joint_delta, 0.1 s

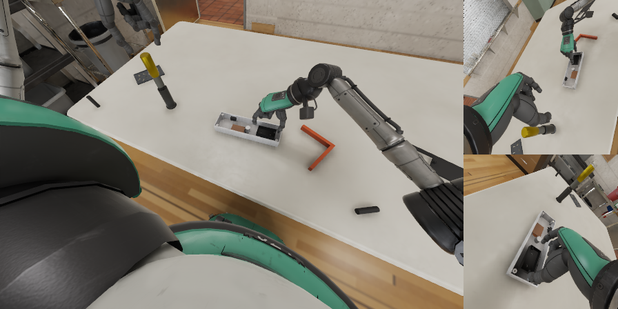R joints 63 12 -61 77 77 -71 -44, 487 93 64, 0 0 -100, -9 100 0, 52, tips 15 1 124, 15 92 125, 6 44 67, -10 41 60, -21 41 54. L joints 18 65 32 110 94 -103 -22, 400 411 317, 0 -1 -100, -77 64 0, 33, tips 15 -13 124, 15 -80 125, 6 -43 74, -10 -41 66, -21 -39 59. Torso joints 228. Base. Head 26 54. Camera 125 32 500, 41 25 -88, 43 -90 -6

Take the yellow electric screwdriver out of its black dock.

R518504498510513489515498t500501500i500499500m500500505r500499505l500499504 L498498500500498501499501t500500500m500500500r500500500l501500499 T501 B500500500
